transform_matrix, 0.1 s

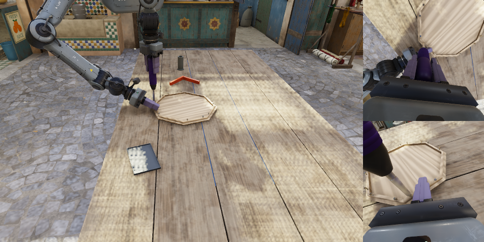R 416 -33 37, 47 76 -44, 85 -52 0, 0. L 376 -29 210, 0 0 -100, 86 51 0, 34. Base. Camera 1377 -333 595, -77 35 -54, 41 91 1
right matrix: 0.230 0.852 0.471 0.416 0.378 -0.524 0.763 -0.033 0.897 0.002 -0.442 0.037; gripper: 0.000
left matrix: -0.512 0.859 -0.001 0.376 0.859 0.512 -0.001 -0.029 -0.001 -0.002 -1.000 0.210; gripper: 0.034
base: 0.000 0.000 0.000

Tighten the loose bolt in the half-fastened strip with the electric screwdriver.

right matrix: 0.236 0.852 0.467 0.414 0.389 -0.523 0.758 -0.034 0.891 0.003 -0.455 0.032
left matrix: -0.512 0.859 -0.001 0.376 0.859 0.512 -0.002 -0.028 -0.001 -0.002 -1.000 0.206; gripper: 0.001
